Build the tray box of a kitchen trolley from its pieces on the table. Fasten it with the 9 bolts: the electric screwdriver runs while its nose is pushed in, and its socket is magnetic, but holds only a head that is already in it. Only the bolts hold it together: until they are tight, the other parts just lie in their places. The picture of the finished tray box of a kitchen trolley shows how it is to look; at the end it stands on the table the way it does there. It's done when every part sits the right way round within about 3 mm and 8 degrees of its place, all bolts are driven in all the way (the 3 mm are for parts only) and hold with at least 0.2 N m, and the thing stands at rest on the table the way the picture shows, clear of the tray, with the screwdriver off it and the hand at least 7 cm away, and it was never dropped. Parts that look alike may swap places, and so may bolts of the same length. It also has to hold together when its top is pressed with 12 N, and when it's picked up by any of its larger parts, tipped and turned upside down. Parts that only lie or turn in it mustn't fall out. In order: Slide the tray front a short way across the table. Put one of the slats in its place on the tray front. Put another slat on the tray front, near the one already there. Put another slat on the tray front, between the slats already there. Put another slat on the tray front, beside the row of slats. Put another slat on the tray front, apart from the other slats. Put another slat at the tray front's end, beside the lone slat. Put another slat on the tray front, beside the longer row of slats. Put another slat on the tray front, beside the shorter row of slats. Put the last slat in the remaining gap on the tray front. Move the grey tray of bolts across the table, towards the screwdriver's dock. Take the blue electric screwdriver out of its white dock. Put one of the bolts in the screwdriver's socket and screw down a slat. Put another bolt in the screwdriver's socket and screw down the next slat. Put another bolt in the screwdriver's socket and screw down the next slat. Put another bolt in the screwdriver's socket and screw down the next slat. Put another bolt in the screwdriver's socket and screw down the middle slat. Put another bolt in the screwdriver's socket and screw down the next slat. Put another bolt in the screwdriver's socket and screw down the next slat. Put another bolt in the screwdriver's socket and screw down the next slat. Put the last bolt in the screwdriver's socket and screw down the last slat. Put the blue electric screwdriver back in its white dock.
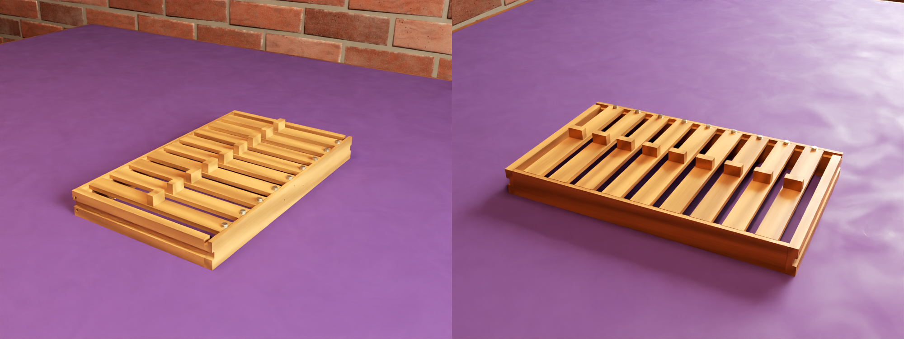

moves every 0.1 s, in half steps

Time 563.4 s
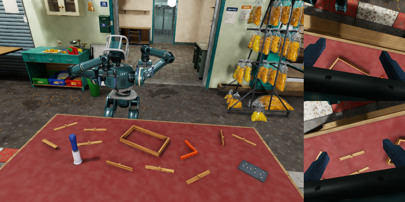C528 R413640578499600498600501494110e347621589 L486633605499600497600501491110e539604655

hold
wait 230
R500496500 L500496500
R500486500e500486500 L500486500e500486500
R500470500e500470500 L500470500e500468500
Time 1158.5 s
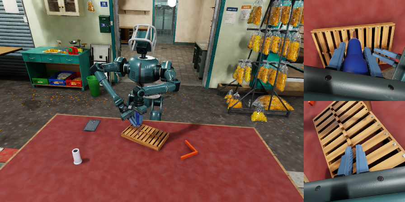C528 R471698527561568460429525434008e398611576 L483674500501600500434500575036e541626546

R408502532553538490500 L461480536500534500500
R405502532553542490500 L446486548500544500500
R404502531552544492500 L435490557500550500500
R403502533551546493500 L432494560500554500500
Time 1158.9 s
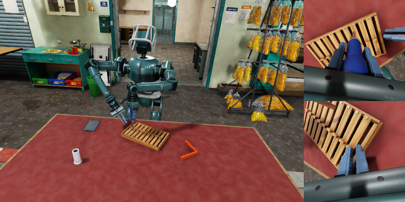C528 R451697533555578470417549474008e386606584 L471672510501600500462501593036e536625546

R403502533551546496500e461474536 L434494561500554500500
R403502533550548498500e453488541 L436496563500554500500
R401504532548550501500e448498544 L434498561500556500500
R405504532545552502500e451504544 L433500563500556500500
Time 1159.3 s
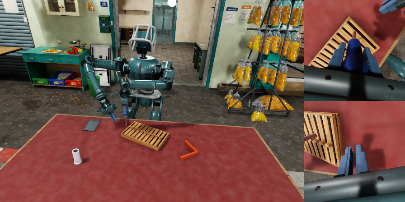C528 R431697539548586481417551524008e375603592 L457671522501600499503501600036e528624546

R407502531544552503500e457504541 L434500561502552501500
R405502530543554505500e460504541 L441504554502546501500
R403500528540554508500e463506540 L451506544500538500500
R405502530539556510500e467508538 L466506532500526500500
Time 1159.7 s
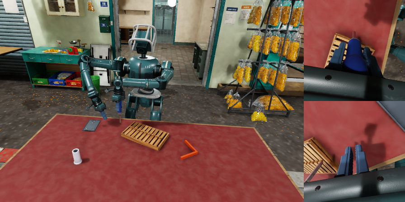C528 R411697545539592491435534568008e366604602 L445672533501600499535500594036e518625548

R408506532538556511500e472512534 L479504520500516500500
R408510532535556512500 L492502509
R412518530531552511500e480518523
R428528524525542512500e482532516
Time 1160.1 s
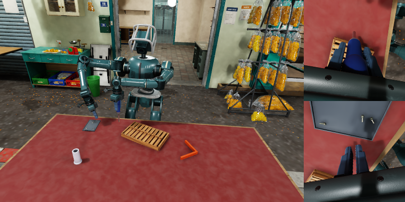C528 R392700550529596501466509594008e361607609 L443673534501600499539500592036e515625549

R447538517519532511500e486540507
R469542510511520505500e490540500
R485538504505510503500e494534498
R494528501
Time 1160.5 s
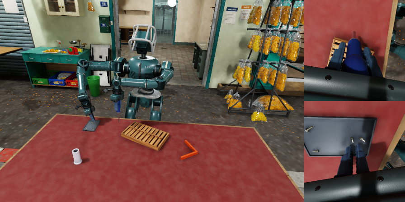C528 R386708552526597505479501598008e358615610 L443673534501600499539500592036e515625549

R498514499e497516501
hold
hold
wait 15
R500502500
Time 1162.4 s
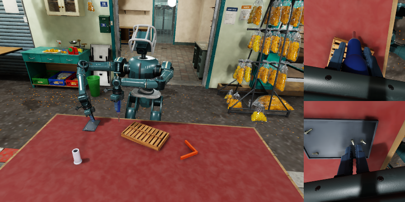C528 R386709552525597505478501598008e358617610 L443673534501600499539500592036e515625549

R500506500
R500510500e496514502
R500510500
R497510501
